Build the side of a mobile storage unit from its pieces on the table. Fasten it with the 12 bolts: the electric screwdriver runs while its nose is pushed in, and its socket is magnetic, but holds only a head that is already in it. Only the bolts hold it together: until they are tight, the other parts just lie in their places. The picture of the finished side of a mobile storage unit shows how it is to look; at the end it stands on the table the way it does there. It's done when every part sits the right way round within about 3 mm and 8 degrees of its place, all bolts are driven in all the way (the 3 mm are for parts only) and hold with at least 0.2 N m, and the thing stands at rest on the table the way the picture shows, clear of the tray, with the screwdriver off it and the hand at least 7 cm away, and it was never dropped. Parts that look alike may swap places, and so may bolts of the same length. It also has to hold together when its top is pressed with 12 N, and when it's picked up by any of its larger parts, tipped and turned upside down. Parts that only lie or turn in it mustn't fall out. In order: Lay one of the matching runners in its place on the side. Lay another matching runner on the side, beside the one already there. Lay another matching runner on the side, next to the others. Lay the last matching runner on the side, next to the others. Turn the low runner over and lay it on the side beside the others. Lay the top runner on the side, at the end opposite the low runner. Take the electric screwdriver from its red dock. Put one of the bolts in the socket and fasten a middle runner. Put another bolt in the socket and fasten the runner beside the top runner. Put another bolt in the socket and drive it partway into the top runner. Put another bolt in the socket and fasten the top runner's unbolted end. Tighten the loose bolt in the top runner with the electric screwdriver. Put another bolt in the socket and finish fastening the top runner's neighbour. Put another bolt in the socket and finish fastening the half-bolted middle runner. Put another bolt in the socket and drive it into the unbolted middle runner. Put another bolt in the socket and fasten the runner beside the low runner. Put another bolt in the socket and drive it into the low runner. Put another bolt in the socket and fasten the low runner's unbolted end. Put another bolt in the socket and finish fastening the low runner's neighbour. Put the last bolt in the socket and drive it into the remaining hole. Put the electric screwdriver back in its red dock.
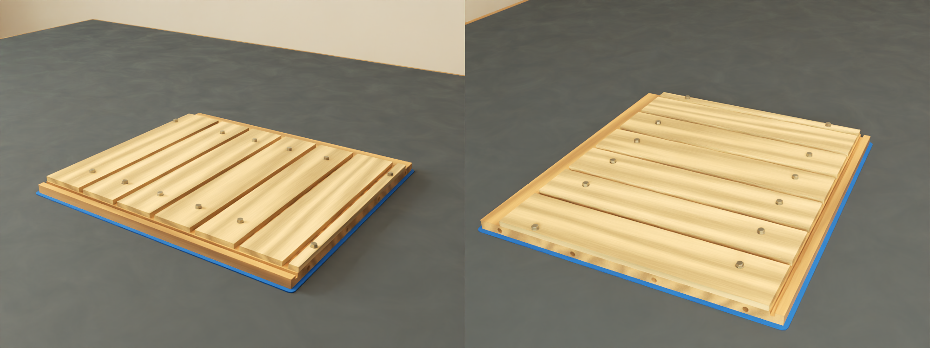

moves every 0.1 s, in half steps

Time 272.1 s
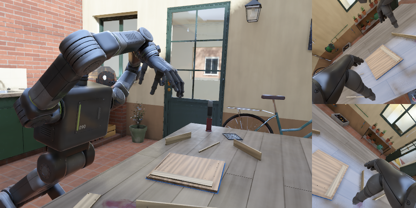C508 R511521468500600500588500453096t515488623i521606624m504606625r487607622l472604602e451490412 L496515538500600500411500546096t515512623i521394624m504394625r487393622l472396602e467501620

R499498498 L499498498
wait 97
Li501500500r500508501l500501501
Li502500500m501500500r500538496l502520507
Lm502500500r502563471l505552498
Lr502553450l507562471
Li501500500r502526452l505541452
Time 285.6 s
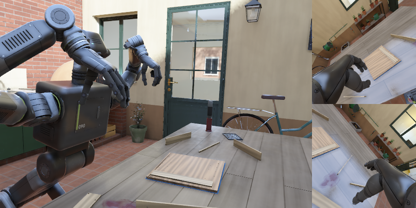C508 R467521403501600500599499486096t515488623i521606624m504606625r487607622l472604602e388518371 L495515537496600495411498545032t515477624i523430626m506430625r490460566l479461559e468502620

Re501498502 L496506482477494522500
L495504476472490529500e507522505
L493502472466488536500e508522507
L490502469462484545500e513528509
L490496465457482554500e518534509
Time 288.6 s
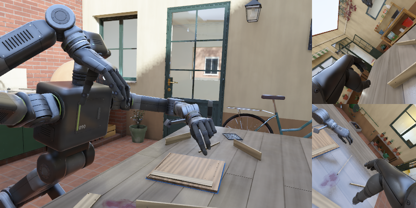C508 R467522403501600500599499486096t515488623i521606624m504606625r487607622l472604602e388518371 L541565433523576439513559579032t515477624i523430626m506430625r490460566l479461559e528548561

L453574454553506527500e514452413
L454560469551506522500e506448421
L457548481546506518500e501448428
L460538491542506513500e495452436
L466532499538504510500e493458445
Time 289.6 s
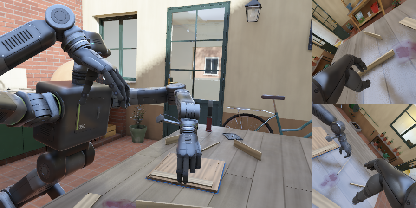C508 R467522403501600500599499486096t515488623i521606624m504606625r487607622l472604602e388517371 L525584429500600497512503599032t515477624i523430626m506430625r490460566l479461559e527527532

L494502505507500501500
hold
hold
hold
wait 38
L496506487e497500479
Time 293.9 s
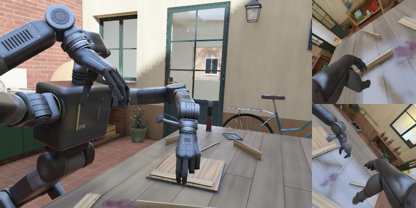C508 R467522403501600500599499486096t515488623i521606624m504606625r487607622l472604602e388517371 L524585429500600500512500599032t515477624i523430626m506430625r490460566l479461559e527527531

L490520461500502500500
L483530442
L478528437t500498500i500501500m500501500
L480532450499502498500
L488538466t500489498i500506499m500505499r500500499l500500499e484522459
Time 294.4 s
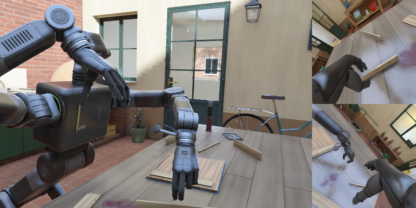C508 R467522403501600500599499486096t515488623i521606624m504606625r487607622l472604602e388518371 L520592416500600500514500599030t515476624i523430626m506430625r490460566l479461559e523532517

L495542485t501479494i499511497m500510496r500500497l500500497
L496540497t503467487i498518495m499516494l501500497
L499530507t505465482i498519493m499518492r500500497
L501514515t503477488m499513495r500500497l501499498
L502512523t498521507i501493502m501493504r500500502l500500502
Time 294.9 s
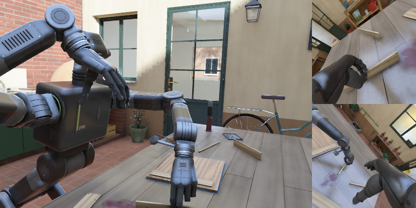C508 R467522403501600500599499486096t515488623i521606624m504606625r487607622l472604602e388518371 L519599414500600499514501599000t516454618i523441623m506440622r490460563l479460556e522536515

L503514525t498525507i501492502m501492504r500500502l500501503
L502516521t499532506i501485503m501485504
L502502517t500511501i500493501m500494501r500500502
L501502515t500499499i500498500l500500501
L499508512t500495499i500500499m500500499
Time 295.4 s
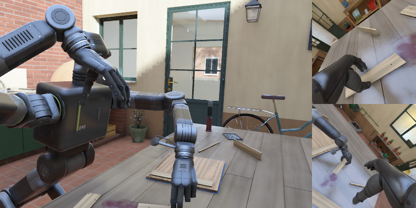C508 R467522403501600500599499486096t515488623i521606624m504606625r487607622l472604602e388518371 L520602419500600500514500599036t515480625i524429626m506429626r490460565l479461559e524536519

L499512507t500500499i500498499m500498499
L500508504t500507500i500492500m500492500
L501504506t500513500i500487500m500487500
L500500509t500512500i500488500m500488500
hold
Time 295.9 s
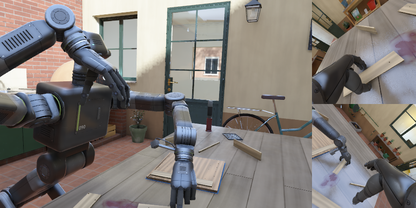C508 R467522403501600500599499486096t515488623i521606624m504606625r487607622l472604602e388518371 L520605420500600500514500599053t515487625i524419625m506419626r490460566l478461560e524538520

Lt500503500
L499498503
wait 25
L498498501t500495500i500505500m500505500
L497498499t501489499i499506500m500505499r500500499l500500499
L497500499t502473496i499514499m500513497r500500497l501500498
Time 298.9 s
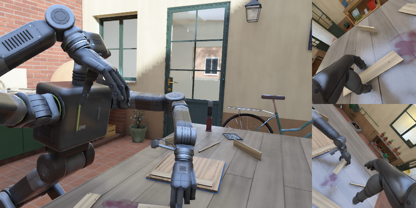C508 R467522403501600500599499486096t515488623i521606624m504606625r487607622l472604602e388518371 L520605420500600500514500599054t515487624i524418625m506418625r490460566l478461560e524538520

L498500501498498501500t503461489i498521497m499519495l501500497
Lt499507501i500498500m500498501r500500501l500500501
hold
Ll500500502
Lr500500501
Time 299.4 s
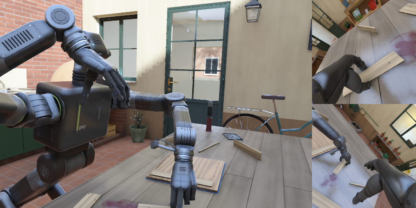C508 R467522403501600500599499486096t515488623i521606624m504606625r487607622l472604602e388518371 L520605420500600499513501599048t515484624i523421625m506420625r490460565l478461560e524538520

hold
hold
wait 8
L499500503
L499504503
L499508503e497500495
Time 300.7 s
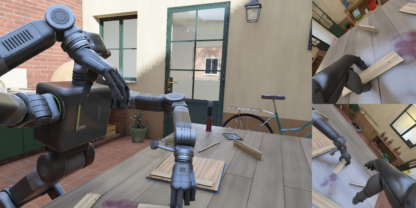C508 R467522403501600500599499486096t515488623i521606624m504606625r487607622l472604602e388518371 L520606420500600499513501599052t515486625i523420625m506419625r490460566l479461560e524538520

L499508503
L499498503
L499498503
Lt501500500
L499498503500500500500
L499498503
hold
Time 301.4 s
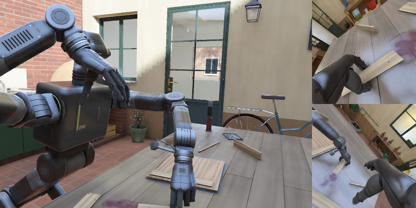C508 R467522403501600500599499486096t515488623i521606624m504606625r487607622l472604602e388518371 L520606420500600500513500599052t515487624i523420625m506419625r490460566l479461560e524538519

hold
Lt500495500i500504500m500504500
Lm500505500
Lt500495500i500504500m500505500
Lt500495500i500504500m500505500
L501496502i500504500m500505500
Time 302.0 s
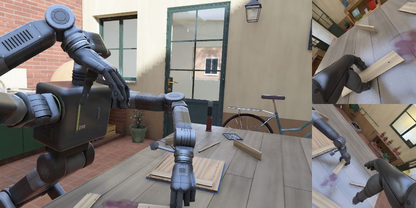C508 R467522403501600500599499486096t515488623i521606624m504606625r487607622l472604602e388518371 L520606420500600500513500599041t515482625i523426625m506426625r490460566l479461560e524538519

Lt500496500i500504500m500505500
Lt500495500i500504500m500502500
Lt500500499m500499500
Lt500495499i500501500m500503499
Lt500492499i500502500m500505499r500499498l500499498
Lt500492499r500500497
L499498503i500503499r500500497l501500497
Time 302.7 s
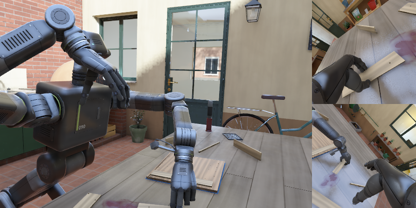C508 R467522403501600500599499486096t515488623i521606624m504606625r487607622l472604602e388517371 L520606420500600500513500599032t515476624i524429625m506430625r490460564l478460558e524538519

Lt500494499i500503499m500504499r500499498l501500498
Lt500495499m500504499r500499498
Lt501494499i500502500l500499498
Lt501493499i500502500m500505499r500499498
Lt501492499i500503500m500506499r499499498l500499498
Lt501491498r499499498
Lt501489497i499503499m500507498r500500498l500500498
Lt501488497
Lt501487497i499504499m499508498r500499498l500500498
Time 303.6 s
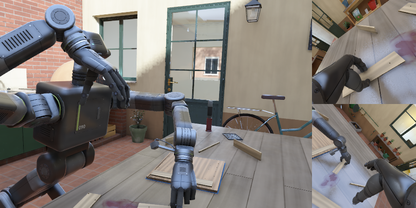C508 R467522403501600500599499486096t515488623i521606624m504606625r487607622l472604602e388518371 L520605420500600499513501599027t515474624i523433624m506431625r490458558l478459552e524538520

Lt501486496i500505499m499508497l500499499
Lr500499498l500499499
Ll500499499
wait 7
L499500503
L500486504
L498466505
L500450504
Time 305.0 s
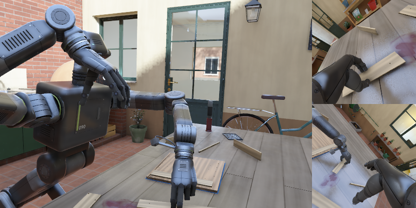C508 R467522403501600500599499486096t515488623i521606624m504606625r487607622l472604602e388518371 L520601420500600500513500599027t515474624i524433625m506431625r490457556l478458551e525536520

L500448504
L503454510500496500500
L508460516500490500500
L514468529500472500500
L519476540500450500500
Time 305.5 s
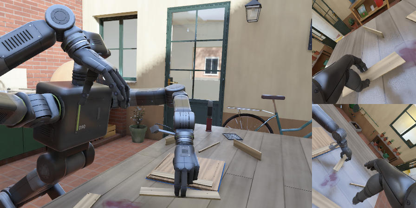C508 R467522403501600500599499486096t515488623i521606624m504606625r487607622l472604602e388518371 L523592424500600500499500600027t515474624i524433625m506431625r490457556l478458551e525528525

L524484550500438500500e498428532
L529490555500434500500
L531496558501434502500
L531496558500434500500
L531498560500434500500
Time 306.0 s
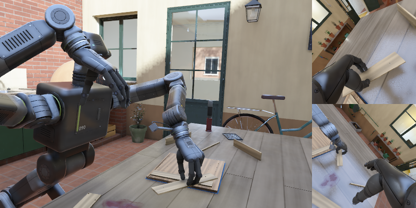C508 R467522403501600500599499486096t515488623i521606624m504606625r487607622l472604602e389518371 L530590437500600500449500586027t515474624i524433625m506431625r490457556l478458551e525515533

L529498559500434500500e499484516
Re498498501 L530498561500434500500
L528498562500434500500
L529492559500434500500
L530506561503434501500
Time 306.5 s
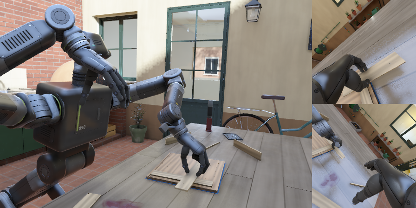C508 R467522403501600500599499486096t515488623i521606624m504606625r487607622l472604602e388518371 L538590453501600499409501542027t515474624i524433625m506431625r490457556l478458551e525511537

L534504557503434501500
L534502557501434502500
L531500560500434500500e499500498
Re500500500 L529500564500434500500
L526498563502434499500e501500497
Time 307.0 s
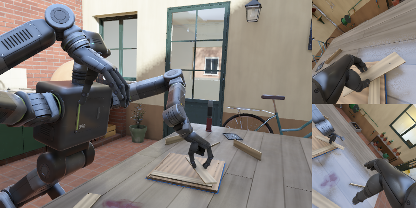C508 R467522403501600500599499486096t515488623i521606624m504606625r487607622l472604602e388517371 L547591470501600499402501478027t515474624i524433625m506431625r490457556l478458551e525512538

Re506506499 L524502559503436501500
L529492555500436500500
L526490558500434500500
L526500563501434502500
L529498559500434500500
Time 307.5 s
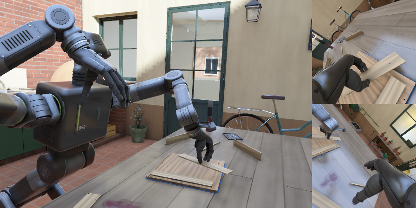C508 R467522403501600500599499486096t515488623i521606624m504606625r487607622l472604602e388518371 L554590483501600500427500431027t515474624i524433625m506431625r490457556l478458551e525513539

L531496558500436500500
L528494558502438499500
L518492542502456499500
L507496519
hold
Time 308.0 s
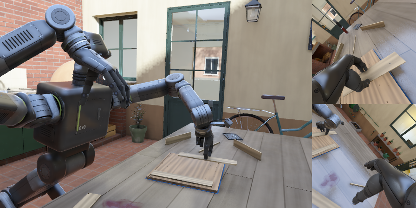C508 R467522403501600500599499486096t515488623i521606624m504606625r487607622l472604602e388518371 L560589495501600501463501407027t515474624i524433625m506431625r490457556l478458551e527516541

hold
hold
B499498500
B492491500
B481480500
B472470500
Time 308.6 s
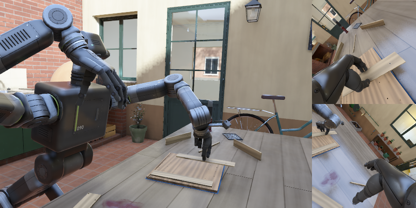C508 R466522402500600500599500486096t515488623i521606624m504606625r487607622l472604602e383518369 L558591494500600501462501407027t515474624i524433625m506431625r490457556l478458551e521516539

B468464499
B469465499
B475472500
B485483500
hold
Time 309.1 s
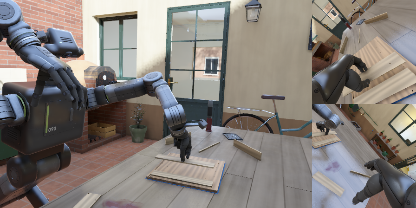C508 R441522393501600501599499486096t515488623i521606624m504606625r487607622l472604602e363518361 L534589485501600501462502407027t515474624i524433625m506431625r490457556l478458551e501517531

hold
hold
hold
hold
hold
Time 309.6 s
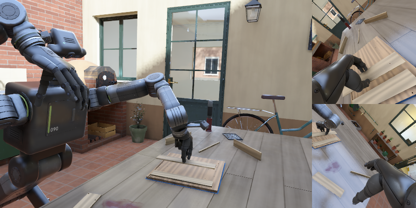C508 R442522394501600500599499486096t515488623i521606624m504606625r487607622l472604602e363518361 L535589485501600501462501407027t515474624i524433625m506431625r490457556l478458551e502516531

hold
hold
hold
hold
hold
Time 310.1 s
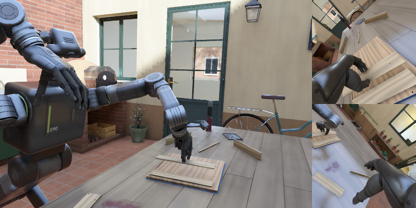C508 R442522393501600500599499486096t515488623i521606624m504606625r487607622l472604602e363518361 L535590485501600501462501407027t515474624i524433625m506431625r490457556l478458551e502517531

hold
hold
hold
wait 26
L498506501
L498520501500498500500
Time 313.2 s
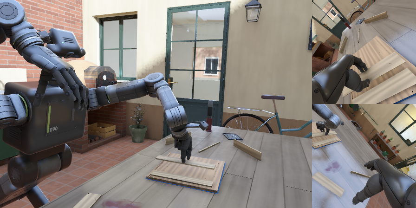C508 R442522393501600500599499486096t515488623i521606624m504606625r487607622l472604602e363518361 L534591485501600501462501407027t515474624i524433625m506431625r490457556l478458551e502517531

L498532501500496500500
L498532501
L497532499500496500500
L496530500
L496522502
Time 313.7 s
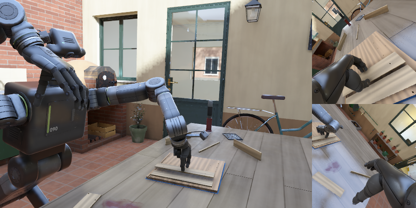C508 R442522393501600500599499486096t515488623i521606624m504606625r487607622l472604602e363518361 L534600484500600502465502406027t515474624i524433625m506431625r490457556l478458551e503522529

L499510503499498498500
hold
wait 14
L499500503
L502504504
L502506504
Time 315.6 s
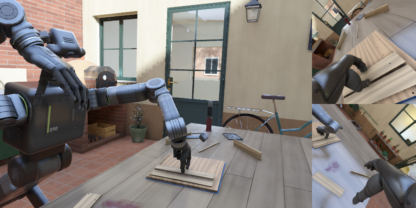C508 R442522393501600500599499486096t515488623i521606624m504606625r487607622l472604602e363518361 L534601485501600501466502406027t515474624i524433625m506431625r490457556l478458551e503523529

L499506503
L499506503
L501506502
L499506503
L497506504
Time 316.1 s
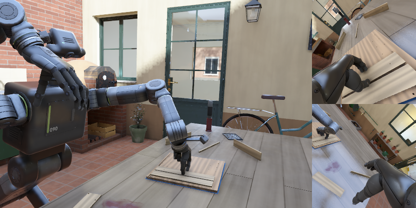C508 R442522393501600500599499486096t515488623i521606624m504606625r487607622l472604602e363518361 L534603485501600501466502406027t515474624i524433625m506430625r490457556l478458551e503525528

L497510504
L496512502
hold
L498512501
L498510501
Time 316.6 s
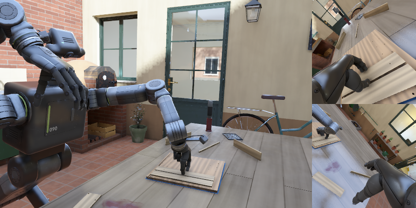C508 R442522393501600500599499486096t515488623i521606624m504606625r487607622l472604602e363518361 L534603485502600501466502406027t515474624i524433625m506430625r490457556l478458551e503525528

L500508500i499505499
L499506503
hold
hold
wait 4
Le512606539
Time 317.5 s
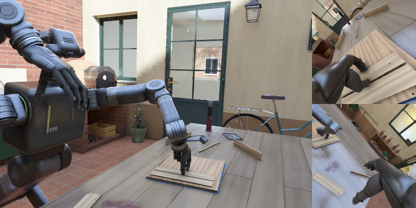C508 R442522393501600500599499486096t515488623i521606624m504606625r487607622l472604602e363518361 L534603484502600501466502406027t514474624i523433625m506430625r490457556l478458551e503525528

hold
L499506507498498501500t501492498i500505499m500511497
Lm500509498
Lt500499501
L496504497t500501501i500498501m500506499
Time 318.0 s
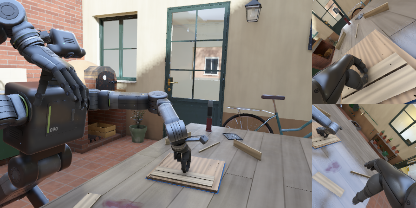C508 R442522394501600500599499486096t515488623i521606624m504606625r487607622l472604602e363518361 L534603485502600501466502406008t516460620i523440623m506434624r490457556l478458551e505538533

Lt499513504i501493502m500499501r500502507l501502506
Lt498515504i501492503l501502506
Lt499514503i501493502l500501506
Li500498501r500501505l500501504
Li500501500
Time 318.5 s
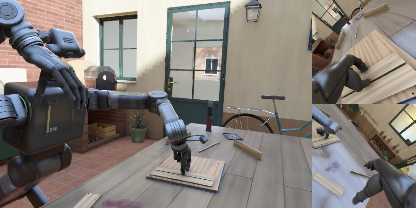C508 R442522393501600500599499486096t515488623i521606624m504606625r487607622l472604602e363518361 L534603485501600501466501406028t515474624i524432626m506431626r490460564l478460558e505538533

Lt500500501m500503500r500500502
Lt500499500
Lt500498500i500501499m500503500
Li500501499
Lt500497500m500503499
hold
Lm500504499
Lt500497499
Lt500497499m500505499
Lt500502499i500494500m500499499
Lt500505500i500492501m500496499
